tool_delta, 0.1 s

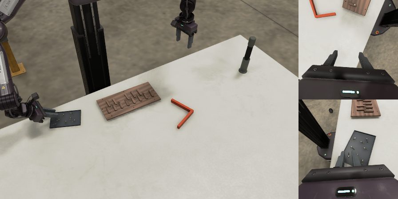R -467 1116 935, 61 67 43, 57 0 -82, 21. L 172 894 1211, 0 100 0, -65 0 76, 68. Base. Camera 1148, 0 74 68, 100 0 0

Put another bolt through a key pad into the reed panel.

R499500502 L500500500 B500500500
